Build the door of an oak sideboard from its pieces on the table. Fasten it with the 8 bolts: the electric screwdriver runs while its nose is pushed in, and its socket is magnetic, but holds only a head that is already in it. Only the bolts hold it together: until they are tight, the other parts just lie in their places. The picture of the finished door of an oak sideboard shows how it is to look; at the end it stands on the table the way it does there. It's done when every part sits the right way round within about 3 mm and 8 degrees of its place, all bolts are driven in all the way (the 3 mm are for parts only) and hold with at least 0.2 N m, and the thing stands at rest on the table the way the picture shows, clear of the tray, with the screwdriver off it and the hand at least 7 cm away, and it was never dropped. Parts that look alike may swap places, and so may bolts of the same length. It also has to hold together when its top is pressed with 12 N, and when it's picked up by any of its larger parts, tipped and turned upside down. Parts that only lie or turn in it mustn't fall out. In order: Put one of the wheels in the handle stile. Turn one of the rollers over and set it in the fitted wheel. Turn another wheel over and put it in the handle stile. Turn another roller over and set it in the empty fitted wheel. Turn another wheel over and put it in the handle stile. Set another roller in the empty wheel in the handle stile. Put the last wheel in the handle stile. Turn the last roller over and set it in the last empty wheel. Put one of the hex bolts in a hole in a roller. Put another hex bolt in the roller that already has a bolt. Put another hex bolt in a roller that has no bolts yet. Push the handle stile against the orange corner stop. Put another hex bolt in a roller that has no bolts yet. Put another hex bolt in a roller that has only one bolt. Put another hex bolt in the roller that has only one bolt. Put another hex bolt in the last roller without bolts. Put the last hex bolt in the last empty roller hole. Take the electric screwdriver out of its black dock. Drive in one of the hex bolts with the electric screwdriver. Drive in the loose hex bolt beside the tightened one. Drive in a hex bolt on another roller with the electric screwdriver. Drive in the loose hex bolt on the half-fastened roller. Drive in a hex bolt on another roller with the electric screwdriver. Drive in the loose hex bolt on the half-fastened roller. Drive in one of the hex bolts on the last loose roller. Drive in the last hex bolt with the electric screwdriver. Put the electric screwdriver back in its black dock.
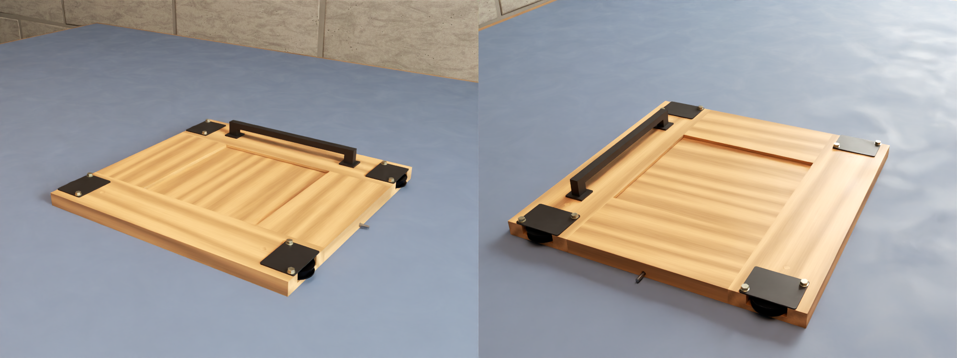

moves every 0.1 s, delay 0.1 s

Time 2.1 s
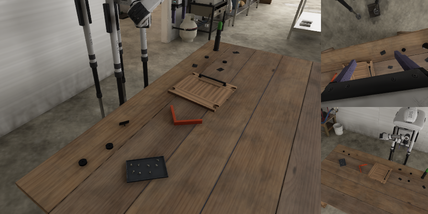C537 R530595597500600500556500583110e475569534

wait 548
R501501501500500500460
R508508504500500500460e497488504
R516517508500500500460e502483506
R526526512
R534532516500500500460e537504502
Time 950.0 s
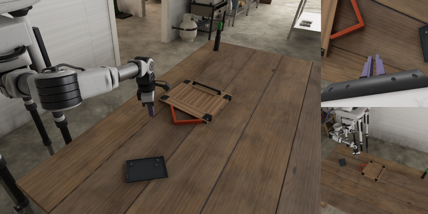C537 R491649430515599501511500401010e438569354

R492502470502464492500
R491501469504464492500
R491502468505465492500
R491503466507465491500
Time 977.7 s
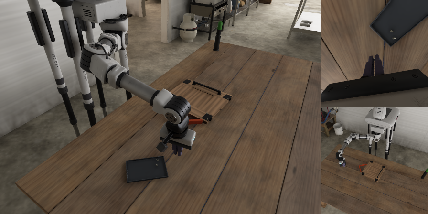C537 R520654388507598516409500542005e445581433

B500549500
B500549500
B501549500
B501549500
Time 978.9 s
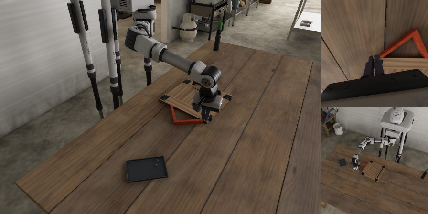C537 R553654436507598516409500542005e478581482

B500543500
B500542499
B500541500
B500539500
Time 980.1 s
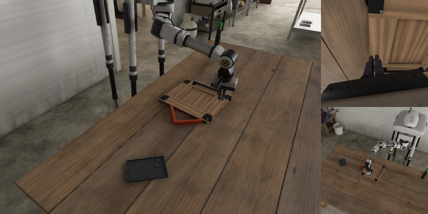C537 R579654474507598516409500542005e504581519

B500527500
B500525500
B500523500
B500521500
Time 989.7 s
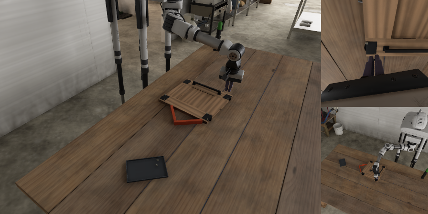C537 R592658493507598517409500542005e517584538

R500509500
R500507500
R500504500
R499503501
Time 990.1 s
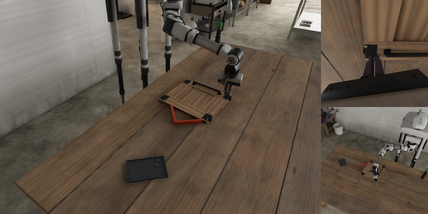C537 R591661493508598518409500542005e517585538

hold
R500501500
hold
hold
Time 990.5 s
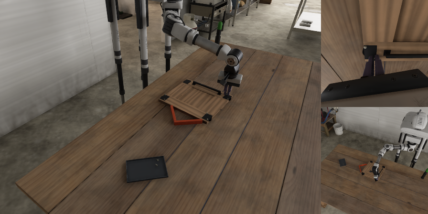C537 R591662493508598518409500542005e517586538

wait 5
R500500500500497500500
R500501500500492500500
R500502500500489500500
R501502500500488500500
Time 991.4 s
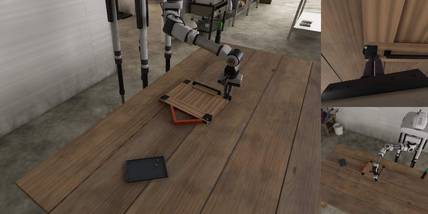C537 R591662493508598518407500537005e518586538

R501502500500488500500
R502501499500488500500
R502501500500488500500
R502501501500487500500
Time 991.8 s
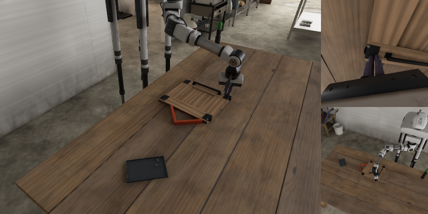C537 R592662493504598519402500521005e521587538

R501501501500487500500
R501501502500488500500
R501501502500488500500
R500501502500488500500
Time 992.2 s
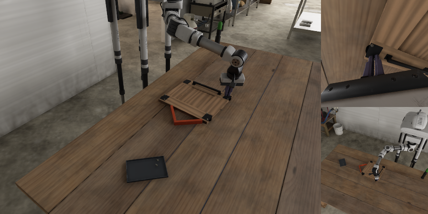C537 R592662493500598519400500501005e523588538

R500501501500488500500
R500501501501488500500
R500501500501488500500
R500501500500488500500
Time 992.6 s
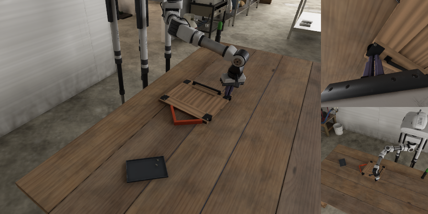C537 R592662494497598519401500486005e525588538

R500501499500487500500
R501501499500487500500
R502501499500488500500
R502501499499488500500
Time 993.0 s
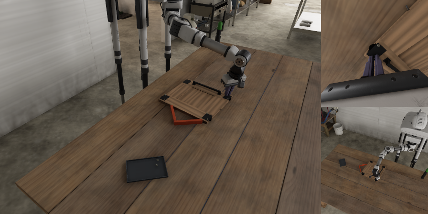C537 R592662493493598519406500466005e527589538

R502501499499488500500
R502501500500488500500
R502501501500488500500
R501501501500488499500
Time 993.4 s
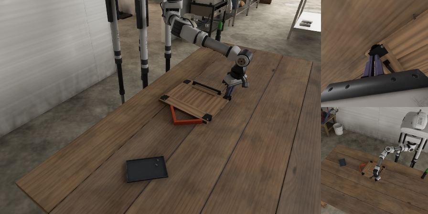C537 R593662493490598518413500451005e529589538

R500501501500491499504
R500501501
R500501501500499500500
hold
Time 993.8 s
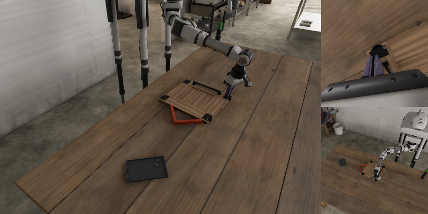C537 R593662493489598516419500442005e529588538

hold
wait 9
R500501501500503500500
R500501501500511500500
R499501501501517500500
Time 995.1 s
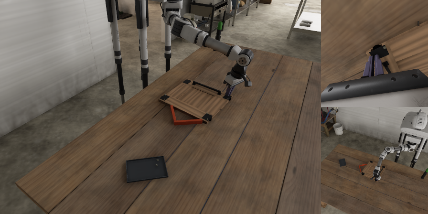C537 R593662493489598516417500444005e528588538

R499502501501520500500
R499502501501521500500
R499502501500521500500
R499502501501521500500
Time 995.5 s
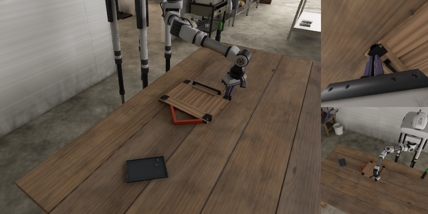C537 R592662493494598518405500469005e526588538

R499502501501521500500
R499502502501521500500
R499502502500521501500
R499502502500521501500
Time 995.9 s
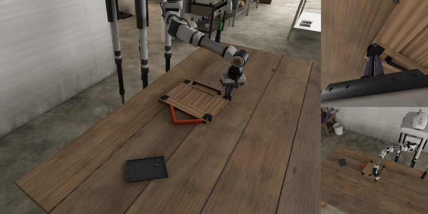C537 R592662493500598519400501498005e523588538

R499502502501521500500
R499502502501521500500
R500502502501521500500
R500502502501521500500
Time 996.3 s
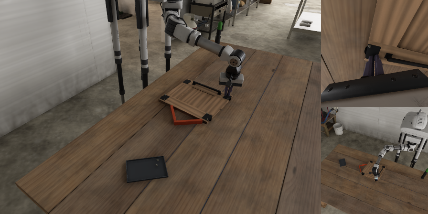C537 R592662493505598518403500523005e520587538

R500502502501521500500
R500502502501521500500
R500502502500520500500
R500502502501521500500
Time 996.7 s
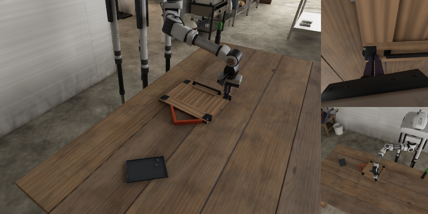C537 R591662493510598516415500553005e515585538

R500502502501521500500
R500502502501521500500
R500502502500521500500
R500502502500521500500
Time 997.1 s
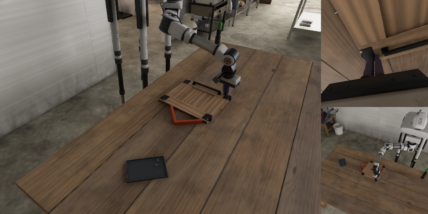C537 R591662494514598513431500573005e513583539

R500502502501520500500
R500502502501520500500
R500502502501521500500
R500502502500521500500
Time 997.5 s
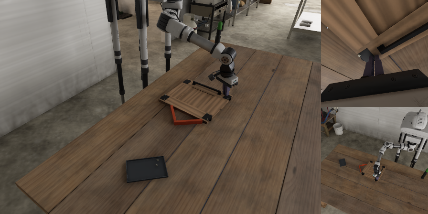C537 R590662494517598508458500591005e509580540

R500502502500521500500
R500502502501521500500
R501502502501521500500
R501502502501518500500
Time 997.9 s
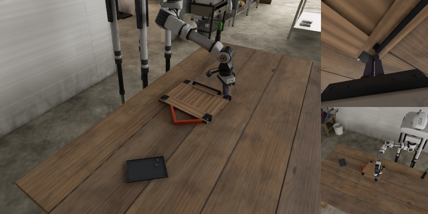C537 R590662494519598502486500599005e508575541

R501501501
R501500501
R501499501
R501498501500501500500
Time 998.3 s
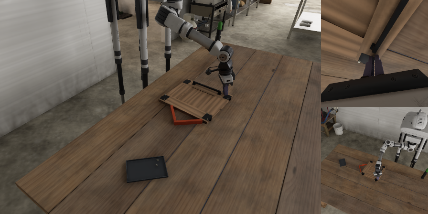C537 R590662495519598500498500600005e508574541

hold
hold
hold
hold
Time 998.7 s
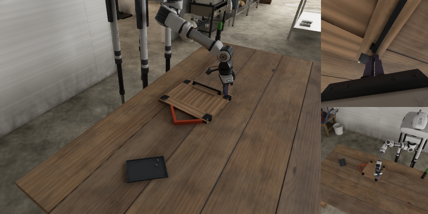C537 R590662495518598500499500600005e508574541

hold
hold
hold
hold
hold
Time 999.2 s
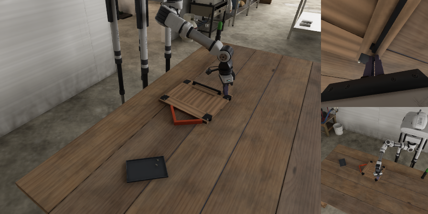C537 R590662495518598500499500600005e508574541

R501500500
R500501501500500499514
R500501501500500499507
hold
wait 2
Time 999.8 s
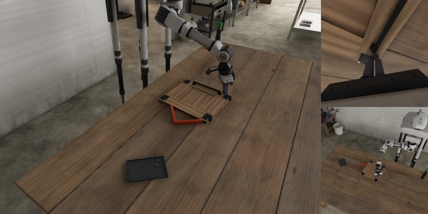C537 R590663495519598500499500600012e508574541

R500500499
hold
hold
hold
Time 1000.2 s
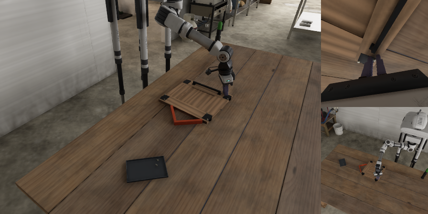C537 R590663495519598500499500600012e508574541

hold
hold
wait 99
R500498500
R500491500
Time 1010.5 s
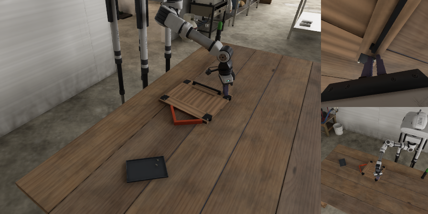C537 R590663495519598500499500600012e508574541

R499485500500499500500
R499483500500496500500
R498486500500491501503
R498489499500482501500
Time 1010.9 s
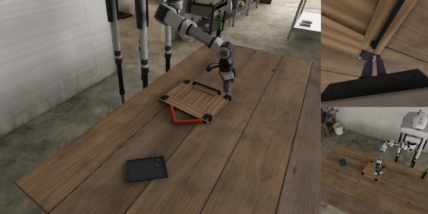C537 R590656495519598501493500600012e507571542

R497492499500473501500
R496494499500466501500
R496495498500463501495
R496497498499462502500
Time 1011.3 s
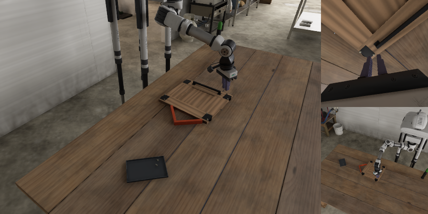C537 R589653494516598509451500587015e508575541

R495498498499461501500
R495498498499461501506
R495497498499461501500
R496498498498461501500
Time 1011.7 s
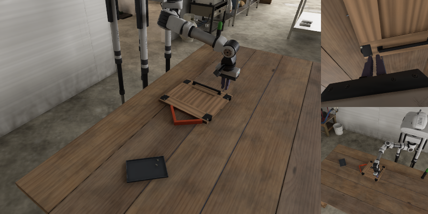C537 R587652493508599514412500548010e512578540

R496498498498462501500
R496499498498462500500
R495499497499462500500
R495499498499461500500
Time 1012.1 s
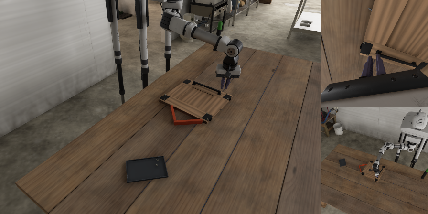C537 R585652493500599514400500496011e514580539

R496499498498461500500
R496499499498461499500
R495500499499462499500
R495500498499462499500
